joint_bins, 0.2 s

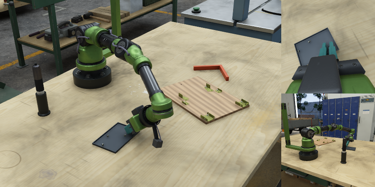R joints 17 81 -37 32 -47 156 88, 395 -233 783, -70 16 -69, 23 97 0, 11. Camera 1064 -1059 1503, -53 70 -48, 80 59 -2

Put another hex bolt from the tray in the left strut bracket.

128 129 128 127 129 128 129 29
